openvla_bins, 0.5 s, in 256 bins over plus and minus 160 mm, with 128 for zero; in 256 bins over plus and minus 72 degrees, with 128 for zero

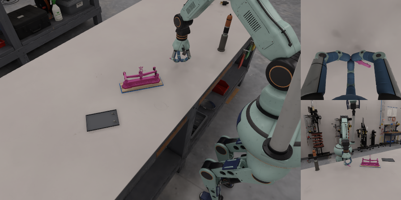R 170 -226 1311, 2 70 72, -91 -28 30, 5, tips 0 -11 131, 9 5 131, -10 5 131. Base. Camera 836, -1 -69 -73

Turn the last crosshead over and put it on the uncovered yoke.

95 155 60 127 164 160 3 128 128 128 128 128 128 128 128 128 128 128 128
